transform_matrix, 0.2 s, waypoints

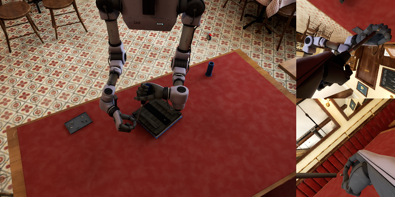R 517 -26 191, 11 98 -18, 99 -10 6, 0, tips 15 40 108, 21 50 109, 5 43 71, -11 40 63, -27 38 56. L 451 -33 362, 48 -78 40, 62 62 47, 0, tips 35 -63 104, 21 -37 68, 5 -37 68, -11 -32 65, -25 -30 62. Base. Camera 1161 96 1205, -63 -6 -77, -9 100 0
right matrix: -0.041 0.993 0.113 0.517 0.183 -0.104 0.978 -0.026 0.982 0.061 -0.178 0.191; gripper: 0.000; thumb: 0.015 0.040 0.108; index: 0.021 0.050 0.109; middle: 0.005 0.043 0.071; ring: -0.011 0.040 0.063; little: -0.027 0.038 0.056
left matrix: 0.620 0.621 0.480 0.451 -0.022 0.625 -0.781 -0.033 -0.785 0.473 0.401 0.362; gripper: 0.000; thumb: 0.035 -0.063 0.104; index: 0.021 -0.037 0.068; middle: 0.005 -0.037 0.068; ring: -0.011 -0.032 0.065; little: -0.025 -0.030 0.062
base: 0.000 0.000 0.000

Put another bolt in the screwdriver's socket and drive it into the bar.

right matrix: -0.041 0.993 0.113 0.516 0.183 -0.104 0.978 -0.025 0.982 0.061 -0.178 0.194; thumb: 0.017 0.043 0.108; index: 0.021 0.046 0.106
left matrix: 0.620 0.621 0.480 0.452 -0.015 0.621 -0.784 -0.033 -0.785 0.478 0.394 0.362; thumb: 0.035 -0.065 0.102; index: 0.022 -0.044 0.058; middle: 0.005 -0.045 0.056; ring: -0.012 -0.040 0.051; little: -0.027 -0.040 0.047
